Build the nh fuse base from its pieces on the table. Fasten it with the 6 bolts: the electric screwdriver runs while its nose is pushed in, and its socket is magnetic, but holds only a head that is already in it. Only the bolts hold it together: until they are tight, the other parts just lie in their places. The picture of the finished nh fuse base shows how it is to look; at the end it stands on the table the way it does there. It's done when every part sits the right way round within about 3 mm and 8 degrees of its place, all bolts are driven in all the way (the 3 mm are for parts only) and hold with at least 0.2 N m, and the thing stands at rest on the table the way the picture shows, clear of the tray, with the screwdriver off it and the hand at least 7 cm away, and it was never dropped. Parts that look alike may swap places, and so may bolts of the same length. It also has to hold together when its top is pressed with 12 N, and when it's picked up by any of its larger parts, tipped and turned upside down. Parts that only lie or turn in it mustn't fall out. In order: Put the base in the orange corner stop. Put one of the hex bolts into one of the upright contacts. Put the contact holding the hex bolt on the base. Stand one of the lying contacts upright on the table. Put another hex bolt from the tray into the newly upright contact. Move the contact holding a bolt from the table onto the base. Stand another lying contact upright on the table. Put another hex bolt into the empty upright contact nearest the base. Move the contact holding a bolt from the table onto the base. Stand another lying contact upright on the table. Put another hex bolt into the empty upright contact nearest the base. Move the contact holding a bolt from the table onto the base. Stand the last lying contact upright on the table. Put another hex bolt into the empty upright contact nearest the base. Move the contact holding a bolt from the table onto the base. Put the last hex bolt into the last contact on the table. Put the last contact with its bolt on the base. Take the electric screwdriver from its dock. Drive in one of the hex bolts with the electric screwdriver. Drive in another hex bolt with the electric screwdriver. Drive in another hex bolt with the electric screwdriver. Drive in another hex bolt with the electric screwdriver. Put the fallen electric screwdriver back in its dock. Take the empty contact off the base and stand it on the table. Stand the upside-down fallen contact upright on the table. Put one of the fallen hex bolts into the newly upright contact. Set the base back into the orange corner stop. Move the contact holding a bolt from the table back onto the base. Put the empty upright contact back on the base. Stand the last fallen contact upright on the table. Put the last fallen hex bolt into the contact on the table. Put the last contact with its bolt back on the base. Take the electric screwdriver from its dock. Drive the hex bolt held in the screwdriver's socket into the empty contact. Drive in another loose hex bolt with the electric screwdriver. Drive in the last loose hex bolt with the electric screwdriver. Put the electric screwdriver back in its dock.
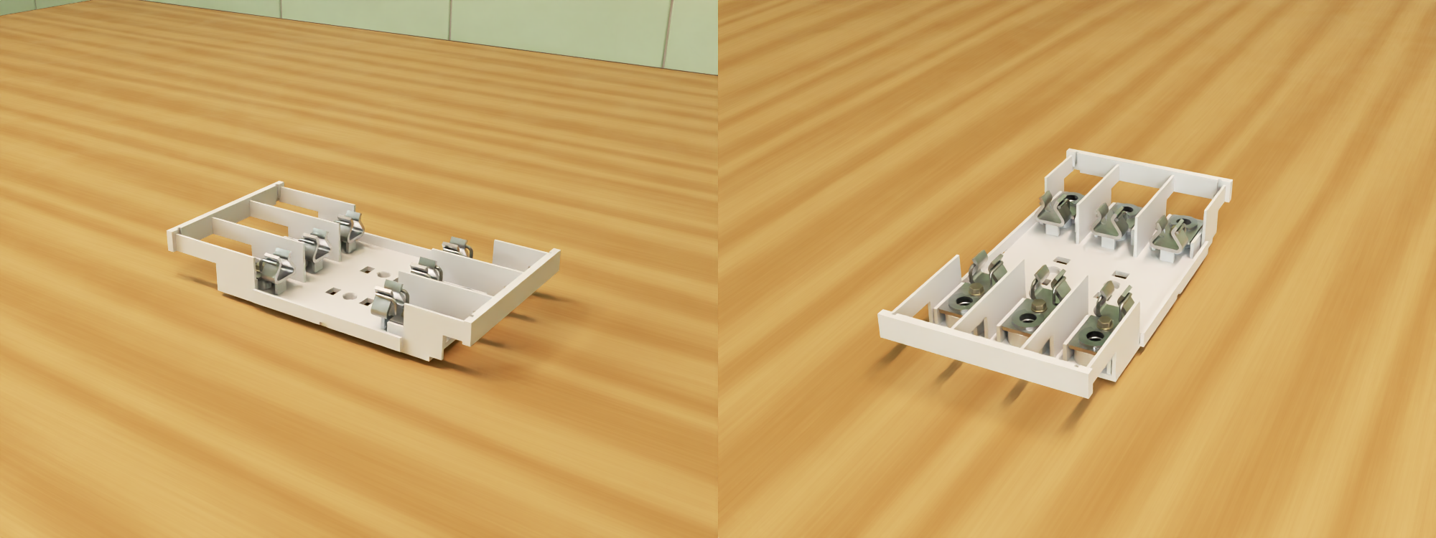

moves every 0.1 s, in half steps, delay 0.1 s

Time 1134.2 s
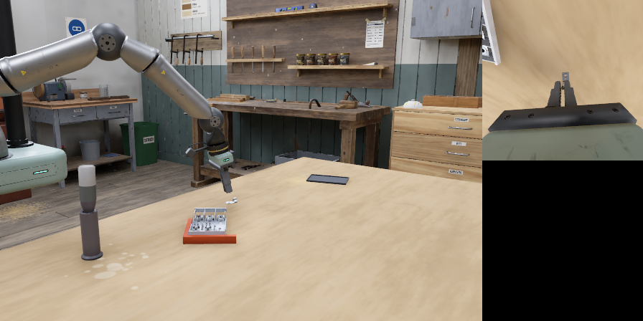C513 R491597577522597508462501593007e411484548

R500518498
R498512498
R498506498
R500504498
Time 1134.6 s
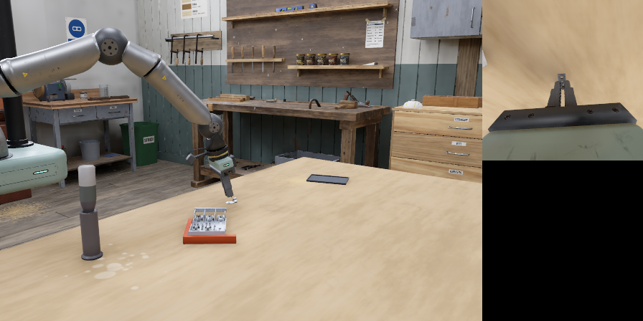C513 R491601578524597509462501593007e412487548

R500502498
hold
hold
hold
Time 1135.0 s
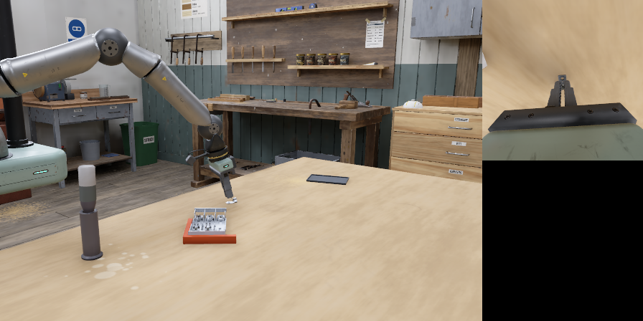C513 R491602578524597509462501593007e412487548

hold
hold
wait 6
R502508500498500500500
R502516500
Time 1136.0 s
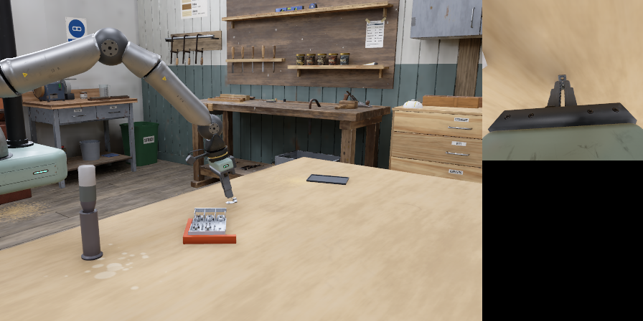C513 R491602578524597509462501593007e412487548

R502516502498500498500
R502508502498500498500
R500502502
hold
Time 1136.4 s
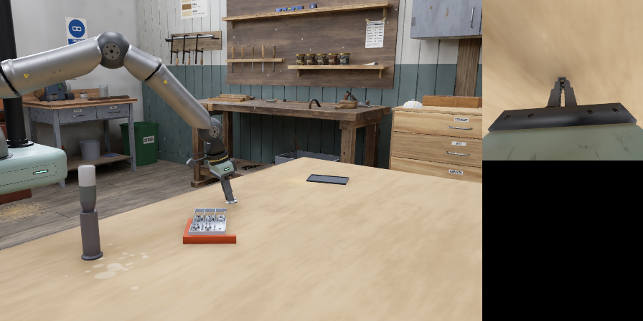C513 R492604578525597507462503593007e413489550

hold
hold
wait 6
R500504500
R500508500
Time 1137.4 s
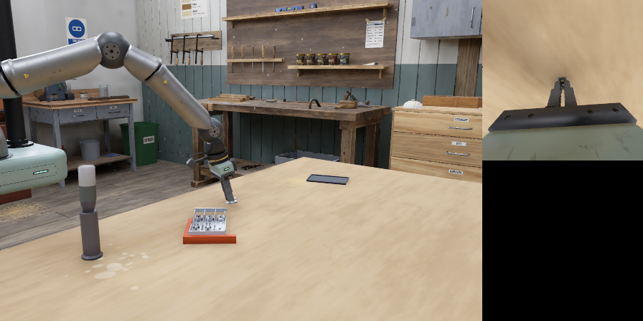C513 R492605578525597507462503593007e413489550

hold
hold
hold
hold
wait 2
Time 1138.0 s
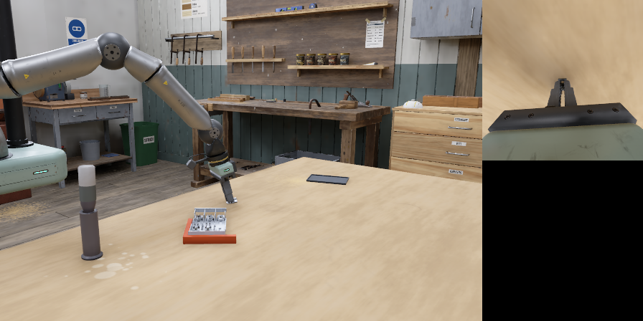C513 R492605578525597507462503593007e413490550

hold
hold
hold
hold
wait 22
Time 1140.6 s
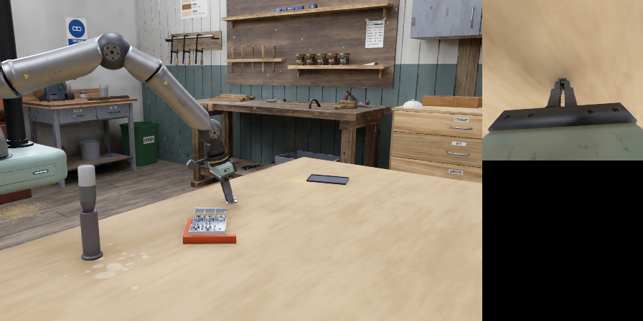C513 R492605578525597507462503593007e413490550

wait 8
R500500500500500500506
hold
hold
hold
